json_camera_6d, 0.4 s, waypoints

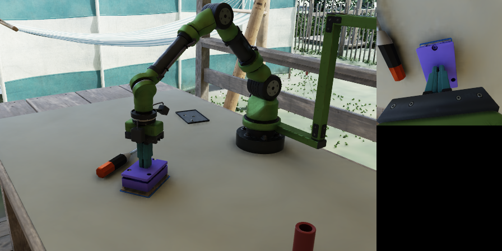R -121 103 1088, -1 94 35, 92 15 -36, 5. Camera 548, 1 -94 -35
{"arm": {"position": [-0.121, 0.103, 1.088], "rotation": [0.389, -0.319, 0.864, 0.921, 0.147, -0.360], "gripper": 0.005}}

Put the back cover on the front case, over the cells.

{"arm": {"position": [-0.121, 0.107, 1.090], "rotation": [0.389, -0.318, 0.864, 0.921, 0.147, -0.361], "gripper": 0.000}}
